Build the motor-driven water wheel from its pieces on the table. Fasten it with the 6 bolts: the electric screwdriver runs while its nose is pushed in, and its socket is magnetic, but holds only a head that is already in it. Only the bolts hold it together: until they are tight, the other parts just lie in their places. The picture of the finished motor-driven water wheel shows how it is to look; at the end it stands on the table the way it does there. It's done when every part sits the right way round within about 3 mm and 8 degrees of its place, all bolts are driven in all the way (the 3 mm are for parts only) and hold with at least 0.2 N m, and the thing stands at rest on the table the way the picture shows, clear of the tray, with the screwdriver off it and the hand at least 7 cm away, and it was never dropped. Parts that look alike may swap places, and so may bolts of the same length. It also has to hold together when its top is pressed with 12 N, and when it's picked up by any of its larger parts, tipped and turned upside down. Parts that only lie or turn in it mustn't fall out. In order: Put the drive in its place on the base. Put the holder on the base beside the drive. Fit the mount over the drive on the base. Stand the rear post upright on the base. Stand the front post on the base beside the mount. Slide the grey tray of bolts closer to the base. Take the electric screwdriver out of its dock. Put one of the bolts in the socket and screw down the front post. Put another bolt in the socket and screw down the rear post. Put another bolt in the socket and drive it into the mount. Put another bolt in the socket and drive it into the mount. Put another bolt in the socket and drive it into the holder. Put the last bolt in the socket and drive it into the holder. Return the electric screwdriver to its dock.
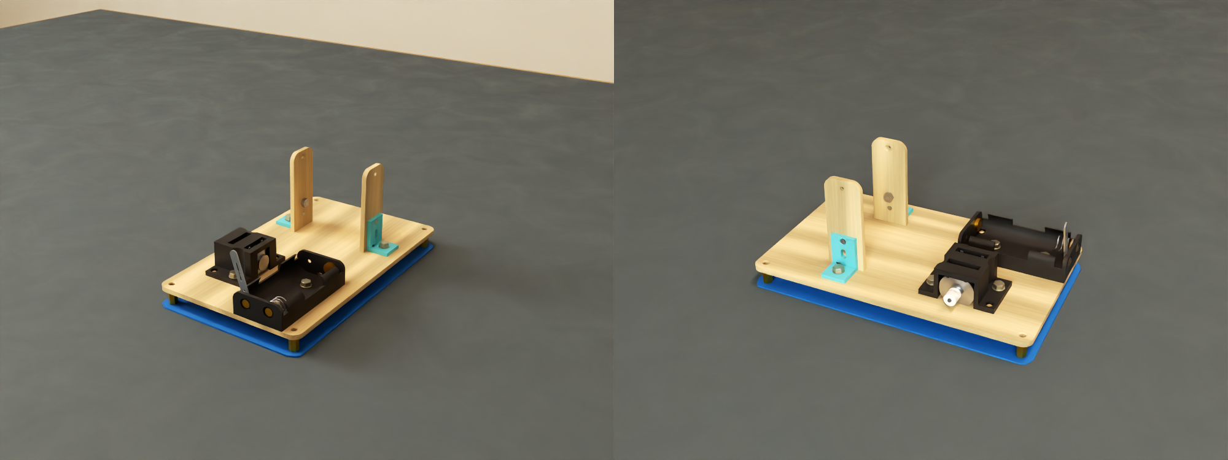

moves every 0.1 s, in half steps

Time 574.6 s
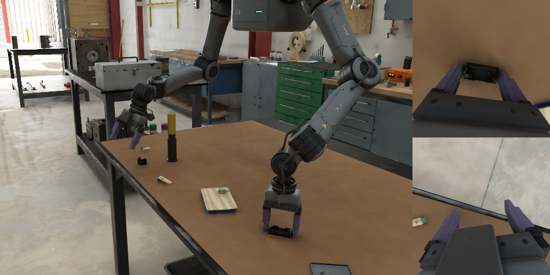C517 R418616613460588475419479554094e502550690 L556645496500600500408500538075e613537531

hold
hold
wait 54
R503502504501500498460 L500498500
R507508516501498494460 L500490500
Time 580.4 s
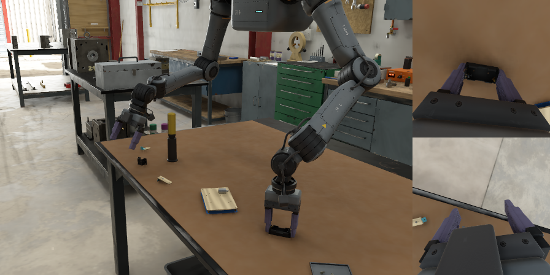C517 R418616613460588475419479554094e502550690 L556645496500600500408500538063e613537531

R518518530501498489460 L500478500e509500505
R531532551503496481460 L498466504500496500500
R544542565506494473463 L493460512502490501500
R551546569506494473500 L481464526502478501500
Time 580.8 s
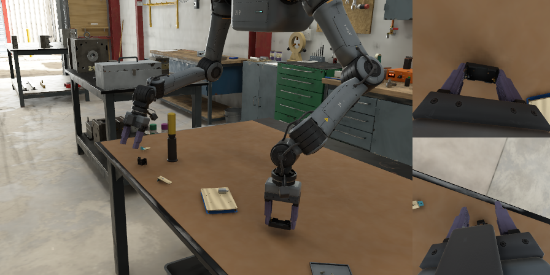C517 R423621622471593476415487552055e507551691 L555639497500600500407500536063e616536532

R549544564504496477500 L466472541501462498500
R537534548502496483500 L454484559501446498500
R519520527501498489500 L444492568500438500500e470542570
R508508511 L441498570500434500500
